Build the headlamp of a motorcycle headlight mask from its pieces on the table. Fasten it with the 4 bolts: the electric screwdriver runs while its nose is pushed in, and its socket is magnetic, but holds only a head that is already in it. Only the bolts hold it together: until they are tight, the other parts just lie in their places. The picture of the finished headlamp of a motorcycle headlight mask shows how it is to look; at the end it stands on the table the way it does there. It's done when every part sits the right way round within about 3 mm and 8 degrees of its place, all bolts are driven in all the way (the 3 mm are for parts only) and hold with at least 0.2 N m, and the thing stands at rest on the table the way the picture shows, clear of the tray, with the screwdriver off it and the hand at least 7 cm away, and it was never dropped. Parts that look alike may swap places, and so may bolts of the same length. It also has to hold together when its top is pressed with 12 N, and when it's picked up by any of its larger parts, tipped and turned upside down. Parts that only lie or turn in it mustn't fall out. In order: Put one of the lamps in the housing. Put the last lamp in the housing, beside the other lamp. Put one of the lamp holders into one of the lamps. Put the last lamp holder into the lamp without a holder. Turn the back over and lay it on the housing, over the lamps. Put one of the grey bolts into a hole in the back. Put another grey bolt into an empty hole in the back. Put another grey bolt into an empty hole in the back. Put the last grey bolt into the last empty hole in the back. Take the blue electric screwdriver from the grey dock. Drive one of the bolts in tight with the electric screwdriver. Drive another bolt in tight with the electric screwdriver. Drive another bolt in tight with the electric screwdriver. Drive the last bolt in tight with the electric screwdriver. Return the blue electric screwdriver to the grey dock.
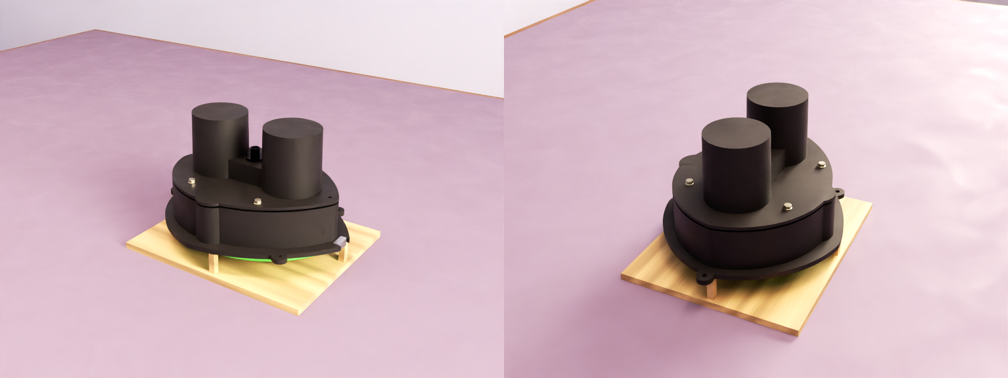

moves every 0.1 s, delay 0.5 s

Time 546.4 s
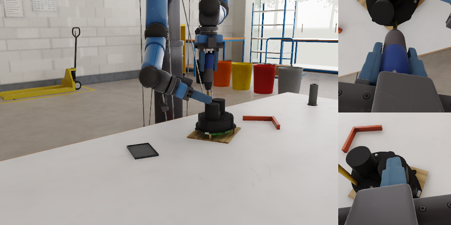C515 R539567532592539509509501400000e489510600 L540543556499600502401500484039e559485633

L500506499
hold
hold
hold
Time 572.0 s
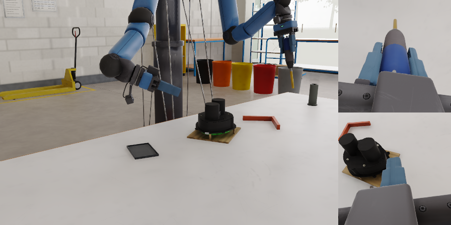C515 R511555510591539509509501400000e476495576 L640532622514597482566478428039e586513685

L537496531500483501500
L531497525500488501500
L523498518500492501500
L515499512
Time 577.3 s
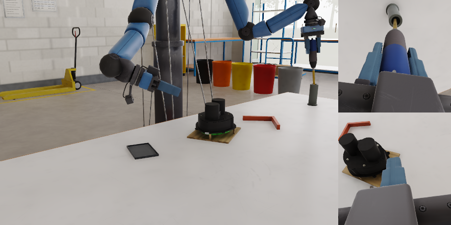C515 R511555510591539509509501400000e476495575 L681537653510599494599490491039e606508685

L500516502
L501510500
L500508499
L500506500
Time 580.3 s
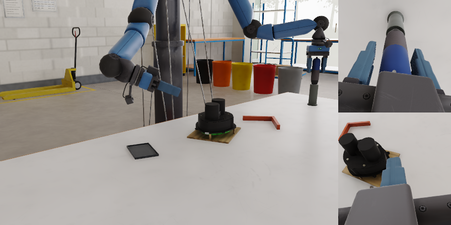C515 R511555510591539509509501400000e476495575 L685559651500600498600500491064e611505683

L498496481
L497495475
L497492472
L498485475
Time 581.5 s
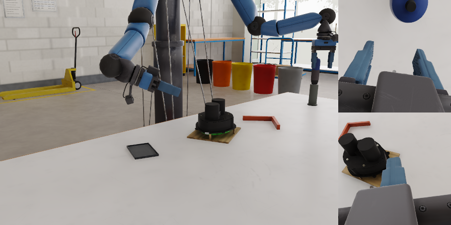C515 R511555510591539509509501400000e476495575 L683551633500600498600499491064e615502674

hold
hold
hold
hold
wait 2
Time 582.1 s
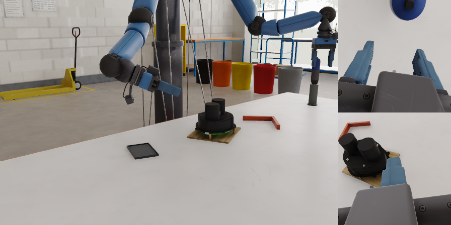C515 R511555510591539509509501400000e476495575 L683550634500600498600500491064e615502674

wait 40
R500500500500500500540
R500500500500500500540
R500499500500500500540
R500499500500500500540
R500500501500500500540
R500500501500500500532
hold
hold
hold
hold
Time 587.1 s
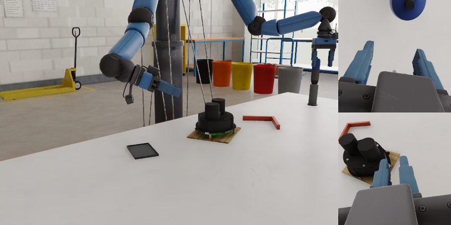C515 R511555510591539509509501400025e476495575 L683550634500600498600500491064e615502674

hold
hold
hold
hold
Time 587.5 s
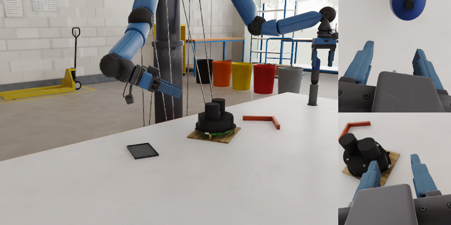C515 R511555510591539509509501400050e476495576 L683550634500600498600500491064e615502674

hold
hold
hold
hold
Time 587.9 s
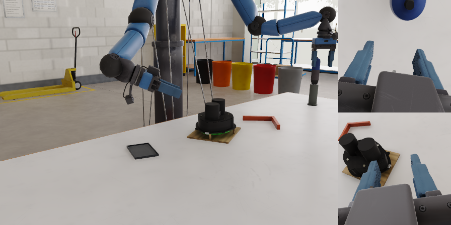C515 R511555510591539509509501400050e476495576 L683550634500600498600500491064e615502674

hold
hold
hold
hold
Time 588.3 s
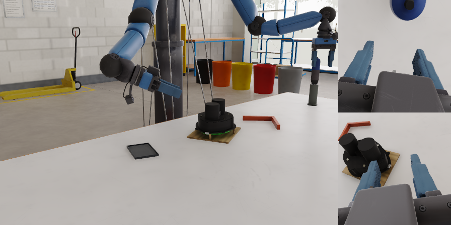C515 R511555510591539509509501400050e476495576 L683550634500600498600500491064e615502674

done
